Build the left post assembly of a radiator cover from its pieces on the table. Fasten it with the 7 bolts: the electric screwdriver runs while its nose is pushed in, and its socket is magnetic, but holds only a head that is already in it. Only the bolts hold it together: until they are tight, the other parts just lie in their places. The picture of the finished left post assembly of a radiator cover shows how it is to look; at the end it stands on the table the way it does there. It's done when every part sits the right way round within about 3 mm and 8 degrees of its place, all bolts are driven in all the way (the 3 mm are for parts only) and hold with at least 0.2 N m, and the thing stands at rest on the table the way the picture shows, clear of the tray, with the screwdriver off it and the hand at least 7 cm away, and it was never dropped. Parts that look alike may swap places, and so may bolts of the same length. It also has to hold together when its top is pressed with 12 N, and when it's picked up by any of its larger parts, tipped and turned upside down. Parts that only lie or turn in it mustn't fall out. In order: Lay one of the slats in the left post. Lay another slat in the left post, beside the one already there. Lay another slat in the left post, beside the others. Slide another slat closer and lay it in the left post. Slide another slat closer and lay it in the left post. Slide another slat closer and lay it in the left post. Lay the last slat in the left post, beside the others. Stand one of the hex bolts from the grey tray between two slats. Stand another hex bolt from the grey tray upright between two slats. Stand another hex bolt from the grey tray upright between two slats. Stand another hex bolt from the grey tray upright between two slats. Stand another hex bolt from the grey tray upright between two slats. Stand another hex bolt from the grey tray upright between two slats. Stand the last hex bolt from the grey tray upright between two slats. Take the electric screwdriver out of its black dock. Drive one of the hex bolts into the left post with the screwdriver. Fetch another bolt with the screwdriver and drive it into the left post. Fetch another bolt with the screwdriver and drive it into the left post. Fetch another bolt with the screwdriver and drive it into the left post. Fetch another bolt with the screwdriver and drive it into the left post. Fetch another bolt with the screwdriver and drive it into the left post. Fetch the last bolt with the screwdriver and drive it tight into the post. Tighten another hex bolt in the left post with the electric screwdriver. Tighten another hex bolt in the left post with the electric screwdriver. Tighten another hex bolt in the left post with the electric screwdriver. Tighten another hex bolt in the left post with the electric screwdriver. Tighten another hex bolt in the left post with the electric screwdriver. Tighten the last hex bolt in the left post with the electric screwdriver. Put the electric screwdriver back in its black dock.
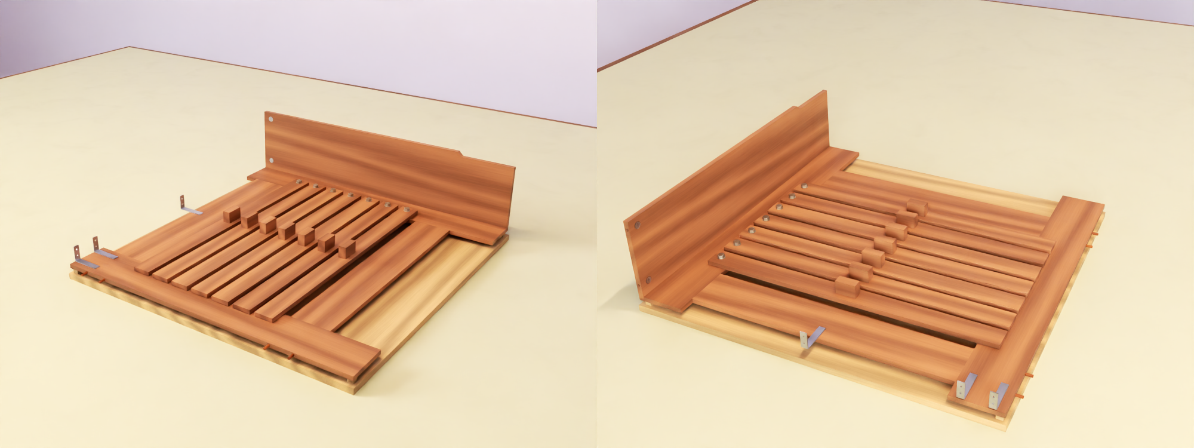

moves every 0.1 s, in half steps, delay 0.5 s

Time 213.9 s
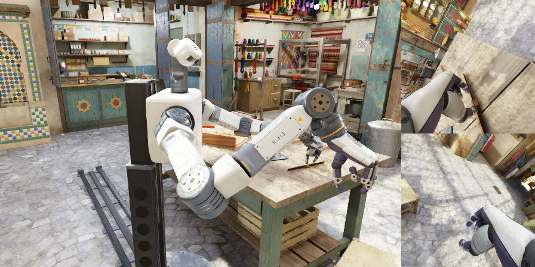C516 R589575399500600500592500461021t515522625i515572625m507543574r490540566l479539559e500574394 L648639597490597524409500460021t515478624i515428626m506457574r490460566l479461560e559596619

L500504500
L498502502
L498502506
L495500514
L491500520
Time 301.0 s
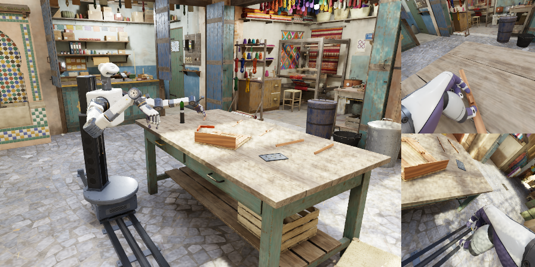C516 R428604655500600500592500460021t515522625i515572625m507543575r490540566l479539559e339604651 L511644914549587494489500401020t515478624i515429626m506456574r490460566l479461559e400612887

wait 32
L500502502
L500506502
L500508500
hold
hold
L502504500t500501501
hold
Lt500502501
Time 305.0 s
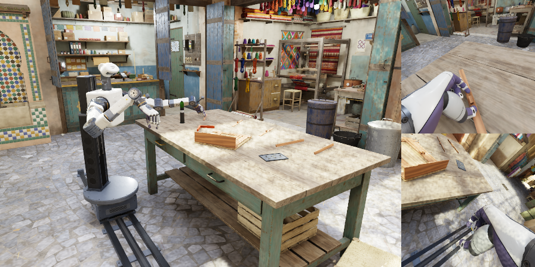C516 R428604655500600500592500460021t515522625i515572625m507543575r490540566l479539559e339604651 L511645914550587495489500401020t515478624i515429626m506456574r490460566l479461559e400612886

Lt499502500
hold
L502502500
L502498500t499500500i500502500
Lt500495500i500505500
L500498500t500495500i500505500
Lt500495500i500506500
Lt500496500i500506500
Lt500496500i500506500
Lt500496500i500506500
Lt500496500i501506500
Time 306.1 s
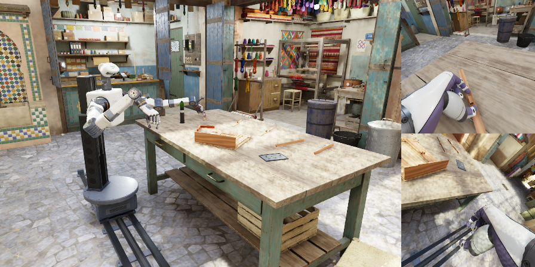C516 R428604655500600500592500460021t515522625i515572625m507543575r490540566l479539559e339604651 L511645914550587494489500401017t515476624i515431626m506456574r490460566l479461559e401612886

Lt500499499i500503499
Lt500495498i501506497m500500499r500500499l500500499
Lt500490497i501510496m500500497r500500497l500500498
Lt501487497i502511497l501500497
Lm500500497r500500497
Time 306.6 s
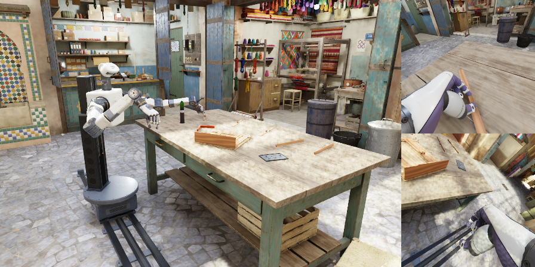C516 R428604655500600500592500460021t515522625i515572625m507543575r490540566l479539559e339604651 L511645914550587495489500401007t515470625i516439626m506456574r490460566l479461559e401612886

Lt501489497m500500497r500500497l501499497
Li501511496m500500497
Lm500500497r500500497l500500498
Lm500500497l500500498
Lm500500497r500499497l500500498
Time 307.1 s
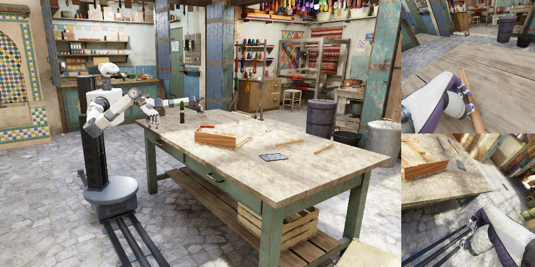C516 R428604655500600500592500460021t515522625i515572625m507543575r490540566l479539559e339604651 L511645914550587495489500401005t515469624i516441626m506456572r490460563l479461557e401612886

Lm500500497l500499498
L500498500m500500497r500499498
L500494500t502489497m500500497r500499498
L500486500m500499498l500499499
L500480500r500499499e500486506
L500472500
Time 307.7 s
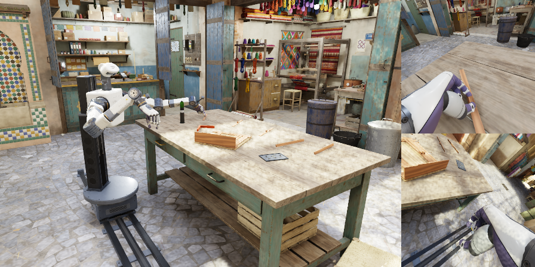C516 R428604655500600500592500460021t515522625i515572625m507543575r490540566l479539559e339604651 L511645914550587495489500401006t515469624i516441625m506456567r490459559l479460553e401612886

L500466500l500499500
L500472500
L500486500
hold
hold
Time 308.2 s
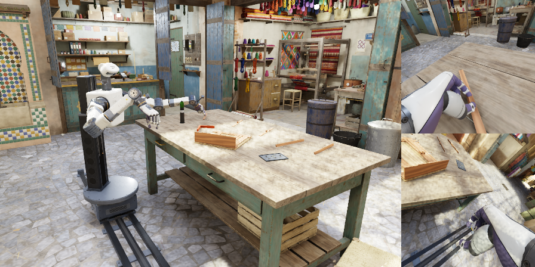C516 R428604655500600500592500460021t515522625i515572625m507543575r490540566l479539559e339604651 L511643914550587495489500401006t516469624i516441625m506455563r490458556l479459551e401611887

L500500500
hold
hold
hold
hold
hold
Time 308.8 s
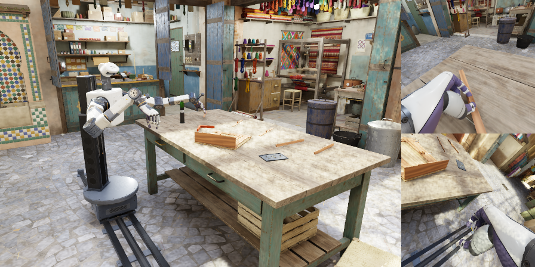C516 R428604655500600500592500460021t515522625i515572625m507543575r490540566l479539559e339604651 L511637914550587495489500401006t515469624i516441625m506455563r490458556l479458551e401608887

hold
hold
hold
hold
hold
hold
Lt501488497
hold
hold
Lt501489497
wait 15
L500496500t500490497i501510497
L500478500t500491497i501509497
L500456500i501508497
L500434500t501492498
L500418498i501507498
L500410498t501493498
L502408498
L500408500i501507498
L500408498m500501501
L498410500
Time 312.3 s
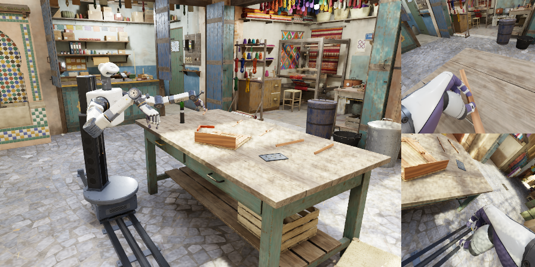C516 R428604655500600500592500460021t515522625i515572625m507543575r490540566l479539559e339604651 L511629914550587495489500401006t515469624i516441625m506455563r490458556l479458551e402605887

L500410500r500500501l500501501
L498416500
L498424500
L500442500
L500462502
